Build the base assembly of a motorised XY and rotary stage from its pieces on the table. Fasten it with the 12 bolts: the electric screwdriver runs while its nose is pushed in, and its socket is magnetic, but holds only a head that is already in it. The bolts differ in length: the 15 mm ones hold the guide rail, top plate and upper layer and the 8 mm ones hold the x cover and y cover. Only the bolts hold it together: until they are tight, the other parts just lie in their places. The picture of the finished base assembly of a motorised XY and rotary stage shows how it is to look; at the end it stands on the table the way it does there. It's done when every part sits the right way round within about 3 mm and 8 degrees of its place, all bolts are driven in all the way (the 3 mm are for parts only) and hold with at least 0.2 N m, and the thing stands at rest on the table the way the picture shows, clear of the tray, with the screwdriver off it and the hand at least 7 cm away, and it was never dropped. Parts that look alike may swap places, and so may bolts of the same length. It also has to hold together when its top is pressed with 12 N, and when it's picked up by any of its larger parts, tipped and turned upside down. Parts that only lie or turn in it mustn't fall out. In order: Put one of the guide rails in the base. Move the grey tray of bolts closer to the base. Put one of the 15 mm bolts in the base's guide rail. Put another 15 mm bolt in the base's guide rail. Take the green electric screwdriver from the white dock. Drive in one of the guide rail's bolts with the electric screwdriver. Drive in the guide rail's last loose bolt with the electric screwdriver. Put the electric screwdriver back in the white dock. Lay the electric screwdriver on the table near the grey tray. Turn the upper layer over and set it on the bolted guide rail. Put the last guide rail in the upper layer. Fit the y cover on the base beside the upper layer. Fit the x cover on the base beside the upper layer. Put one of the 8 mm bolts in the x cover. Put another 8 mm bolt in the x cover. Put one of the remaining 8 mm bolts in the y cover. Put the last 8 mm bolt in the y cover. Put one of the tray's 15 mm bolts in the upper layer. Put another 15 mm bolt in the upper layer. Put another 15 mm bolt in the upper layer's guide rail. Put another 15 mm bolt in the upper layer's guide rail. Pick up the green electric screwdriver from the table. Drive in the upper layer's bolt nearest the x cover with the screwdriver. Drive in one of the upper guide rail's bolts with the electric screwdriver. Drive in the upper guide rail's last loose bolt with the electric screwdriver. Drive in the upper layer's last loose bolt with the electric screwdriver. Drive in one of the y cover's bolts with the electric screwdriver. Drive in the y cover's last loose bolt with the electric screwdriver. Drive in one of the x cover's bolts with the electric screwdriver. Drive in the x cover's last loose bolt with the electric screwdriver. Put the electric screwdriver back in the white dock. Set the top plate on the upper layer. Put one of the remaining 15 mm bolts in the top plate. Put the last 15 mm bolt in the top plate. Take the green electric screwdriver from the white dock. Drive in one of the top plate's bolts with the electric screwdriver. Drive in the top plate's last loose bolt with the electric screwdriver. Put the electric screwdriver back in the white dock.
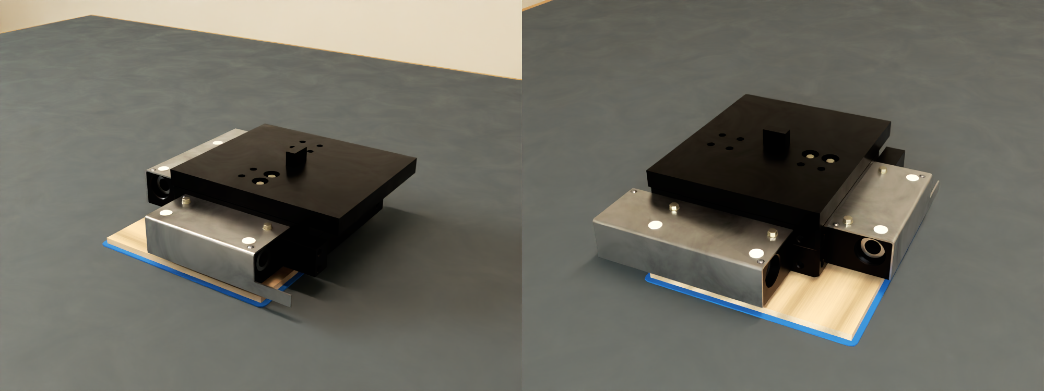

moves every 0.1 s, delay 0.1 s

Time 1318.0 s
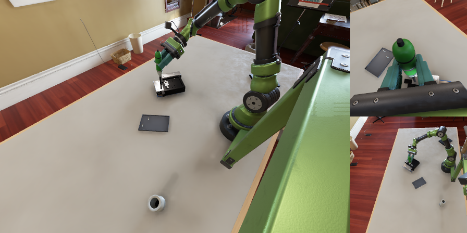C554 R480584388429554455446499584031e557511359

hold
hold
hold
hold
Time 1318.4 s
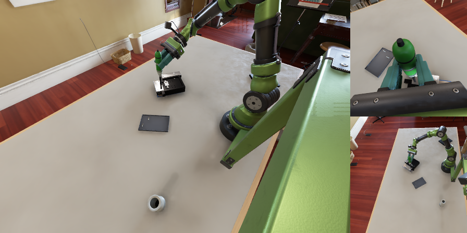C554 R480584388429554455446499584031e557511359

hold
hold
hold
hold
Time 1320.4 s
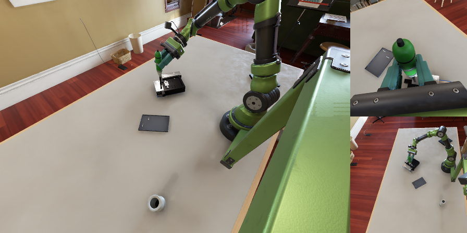C554 R480584388429554455446499584031e557511359

R501504502502500497500
hold
R501504502502500497500
hold
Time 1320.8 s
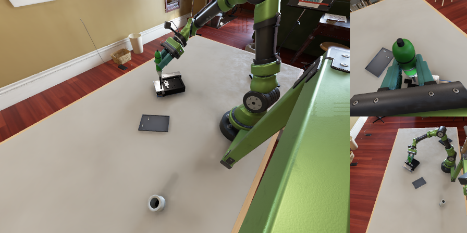C554 R480584388429555455446499584031e556511359

hold
hold
hold
hold
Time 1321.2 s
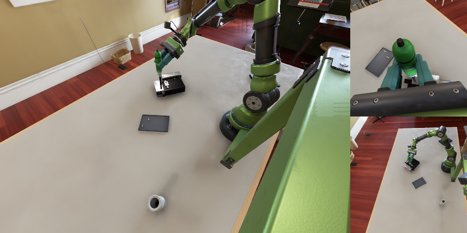C554 R480584388430555455446500584031e556511359

hold
hold
R502506501
R502508501
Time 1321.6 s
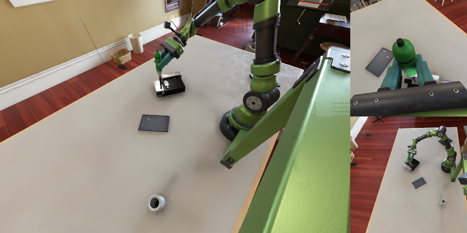C554 R480584388430555455446500584031e556511359

R502509502
R502510502
hold
hold
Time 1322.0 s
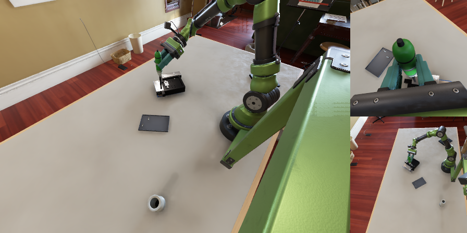C554 R480585388429555455446500584031e556512360

hold
R501511501
hold
hold
R502510500
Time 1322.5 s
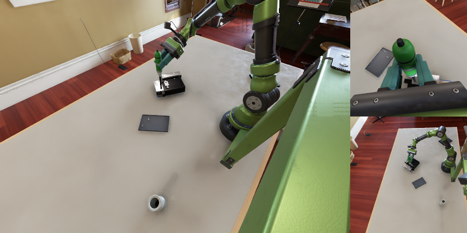C554 R480585389430555455446500584031e556512360

hold
R501510501503500497500
R501511501
hold
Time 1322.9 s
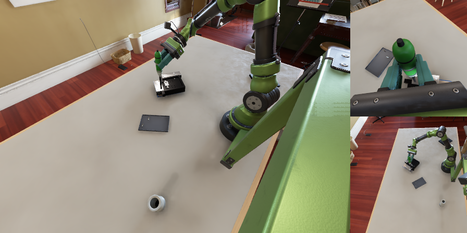C554 R480585388430555455446500584031e556512359

hold
hold
hold
hold
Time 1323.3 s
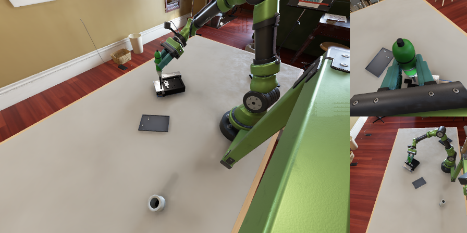C554 R480585388430555455446500584031e556512360

hold
hold
hold
hold
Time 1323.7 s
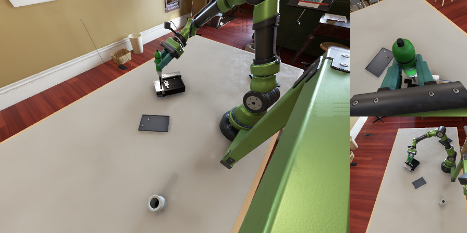C554 R480585388430555455446500584031e556512360

hold
hold
hold
hold
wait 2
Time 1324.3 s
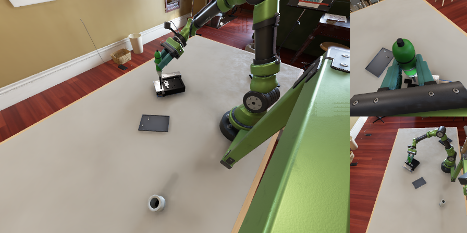C554 R480585388430555455446500584031e556512360

hold
hold
hold
hold
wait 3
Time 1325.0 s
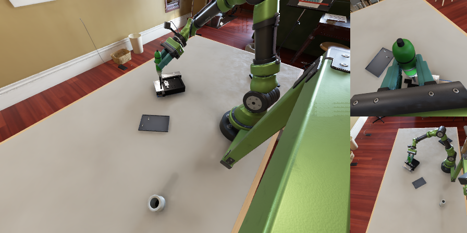C554 R480585388430555455446500584031e556512360

hold
hold
hold
hold
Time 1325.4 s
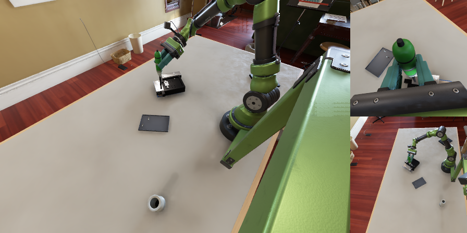C554 R480585388430555455446500584031e556512360

hold
hold
hold
hold
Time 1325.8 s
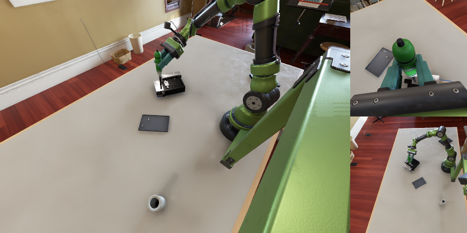C554 R480585388430555455446500584031e556512360

hold
hold
hold
hold
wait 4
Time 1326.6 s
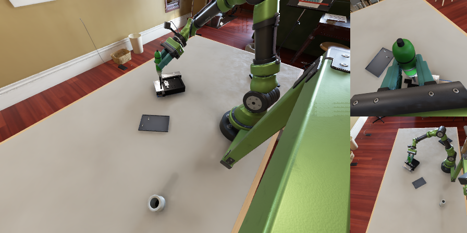C554 R480585389430555455446500584031e556512360

hold
hold
hold
hold
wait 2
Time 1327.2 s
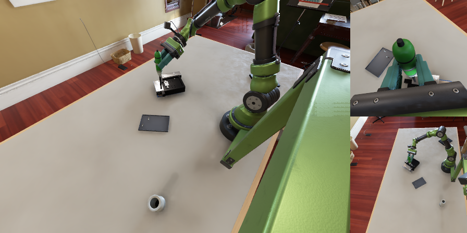C554 R480585389430555455446500584031e556512360

hold
hold
hold
hold
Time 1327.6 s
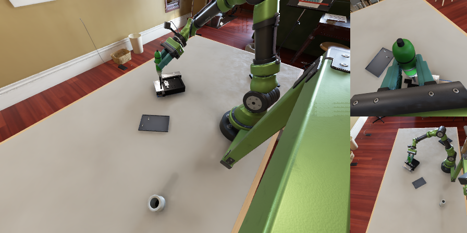C554 R480585389430555455446500584031e556512360

hold
hold
hold
hold
hold
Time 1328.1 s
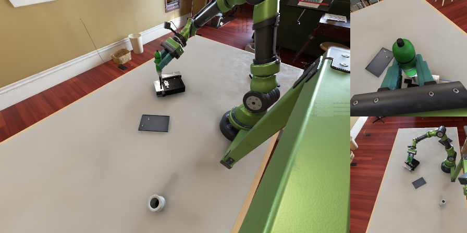C554 R480585389430555455446500584031e556512360

hold
hold
hold
hold
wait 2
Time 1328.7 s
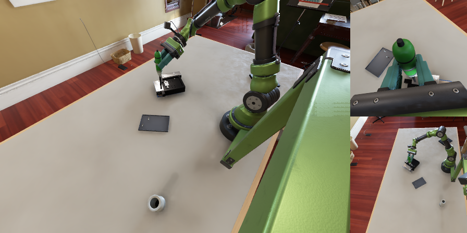C554 R480585389430555455446500584031e556512360

hold
hold
hold
hold
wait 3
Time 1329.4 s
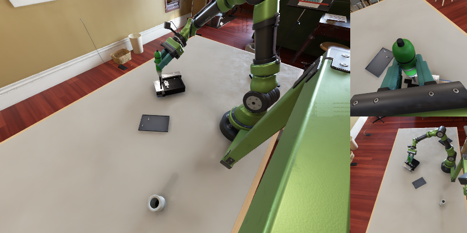C554 R480585389430555455446500584031e556512360

hold
hold
hold
hold
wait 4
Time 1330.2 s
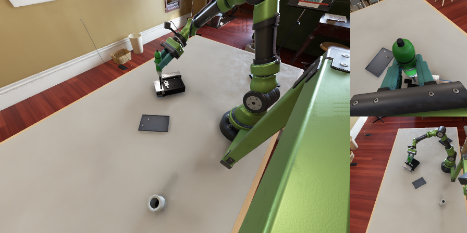C554 R480585389430555455446500584031e556512360

R502510501
R502509501
R502507501
R502506501
R502505501
R502504501
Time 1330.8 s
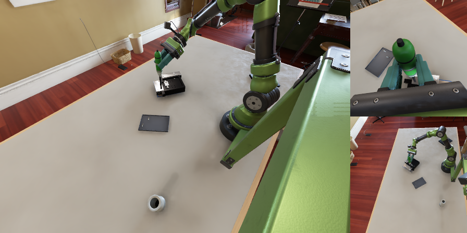C554 R480585388430555455446500584031e556512359

hold
R502504501
hold
hold
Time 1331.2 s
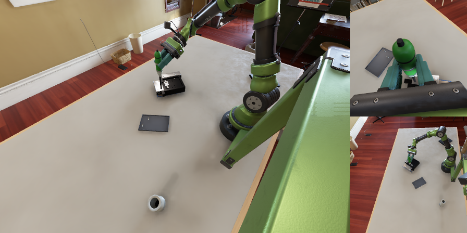C554 R480584388430555455446500584031e556511359

hold
hold
hold
hold
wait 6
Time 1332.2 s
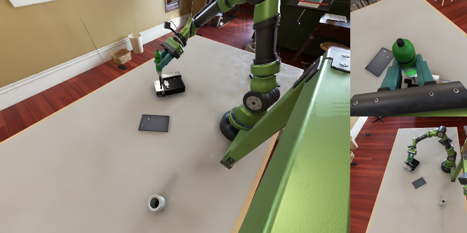C554 R480584388430555455446500584031e556511359

hold
hold
hold
hold
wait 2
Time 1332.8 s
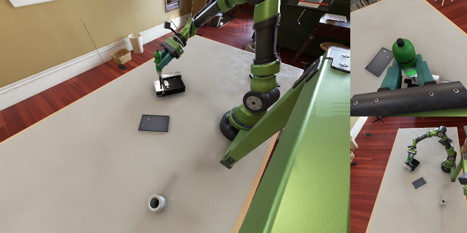C554 R480584388430555455446500584031e556511359

hold
hold
hold
hold
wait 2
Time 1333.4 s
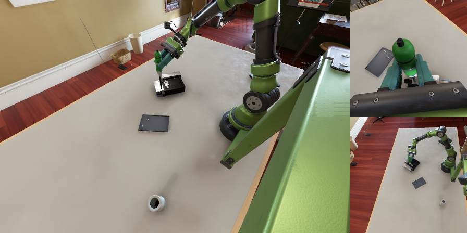C554 R480584388430555455446500584031e556511359

hold
hold
hold
hold
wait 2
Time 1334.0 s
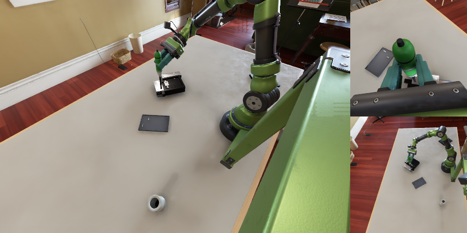C554 R480584388430555455446500584031e556511359

hold
hold
hold
hold
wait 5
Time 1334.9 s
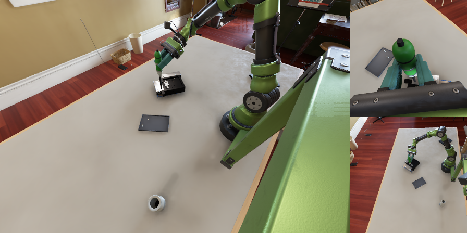C554 R480584388430555455446500584031e556511359

hold
hold
hold
hold
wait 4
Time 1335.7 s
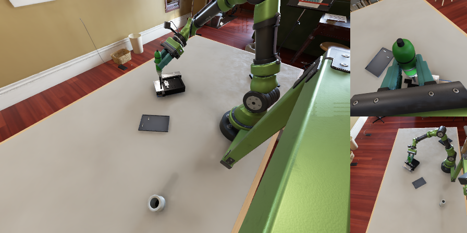C554 R480584388430555455446500584031e556511359

hold
hold
hold
hold
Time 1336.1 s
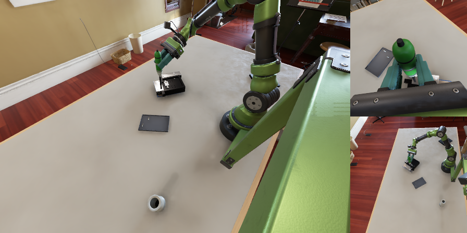C554 R480584388430555455446500584031e556511359

hold
hold
hold
hold
hold
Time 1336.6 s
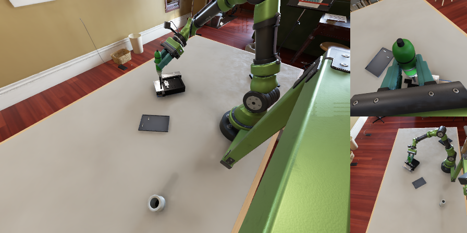C554 R480584388430555455446500584031e556511359

hold
hold
hold
hold
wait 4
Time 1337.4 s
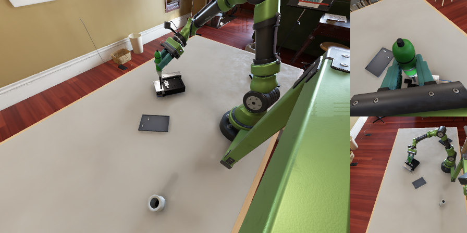C554 R480584388430555455446500584031e556511359

hold
hold
hold
hold
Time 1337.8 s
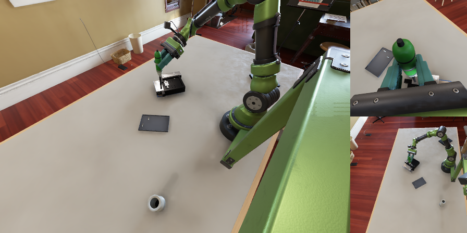C554 R480584388430555455446500584031e556511359

hold
hold
hold
hold
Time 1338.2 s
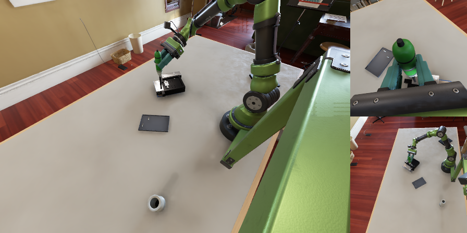C554 R480584388430555455446500584031e556511359

hold
hold
hold
hold
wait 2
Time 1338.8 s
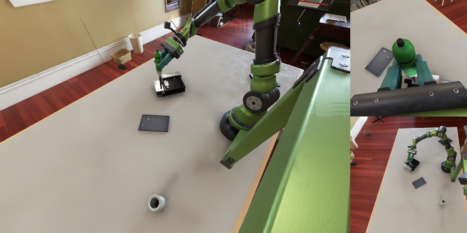C554 R480584388430555455446500584031e556511359

hold
hold
hold
hold
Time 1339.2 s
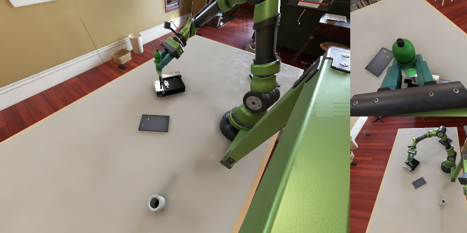C554 R480584388430555455446500584031e556511359

hold
hold
hold
hold
hold
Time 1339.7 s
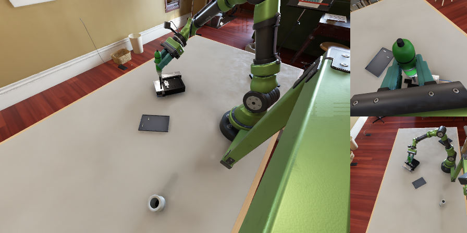C554 R480584388430555455446500584031e556511359

hold
hold
hold
hold
hold
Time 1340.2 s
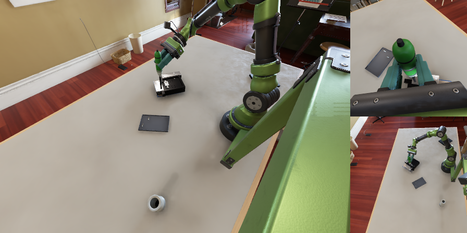C554 R480584388430555455446500584031e556511359

hold
hold
hold
hold
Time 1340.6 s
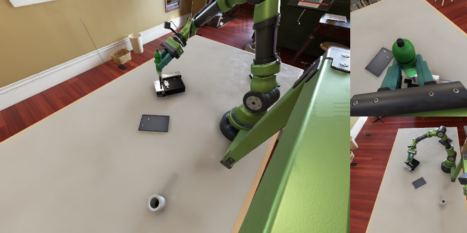C554 R480584388430555455446500584031e556511359

hold
hold
hold
hold
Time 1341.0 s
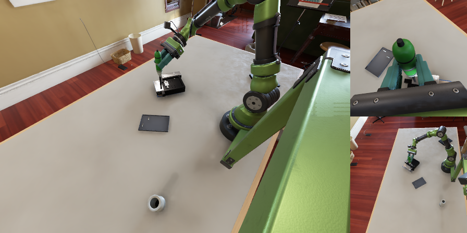C554 R480584388430555455446500584031e556511359

hold
hold
hold
hold
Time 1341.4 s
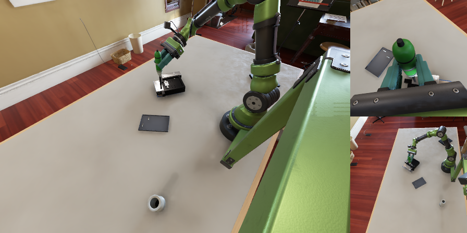C554 R480584388430555455446500584031e556511359

hold
hold
hold
hold
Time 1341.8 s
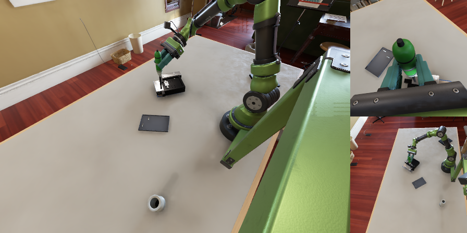C554 R480584388430555455446500584031e556511359

hold
hold
hold
hold
hold
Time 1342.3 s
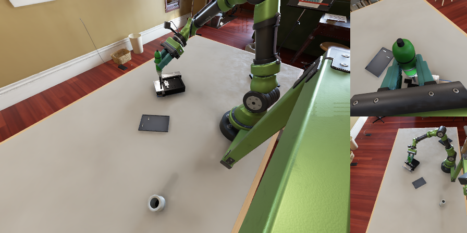C554 R480584388430555455446500584031e556511359

R502503502
hold
hold
hold
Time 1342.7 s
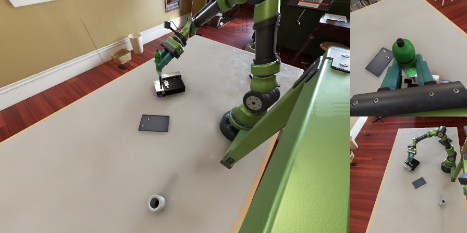C554 R480584388430555455446500584031e556511359

hold
hold
hold
hold
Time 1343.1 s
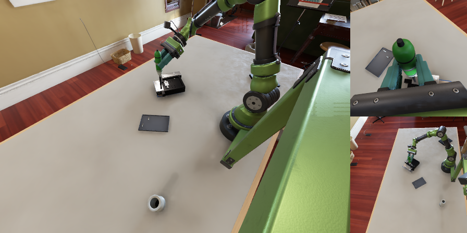C554 R480584388430555455446500584031e556511359

hold
hold
hold
hold
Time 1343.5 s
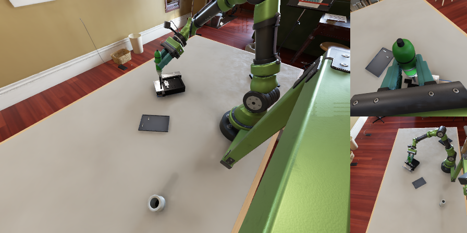C554 R480584388430555455446500584031e556511359

hold
hold
hold
hold
hold
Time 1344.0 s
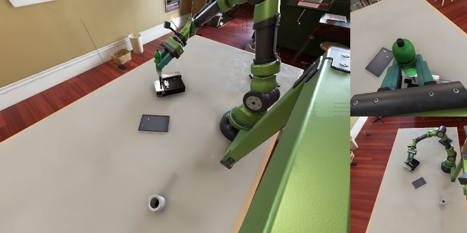C554 R480584388430555455446500584031e556511359

hold
hold
hold
hold
hold
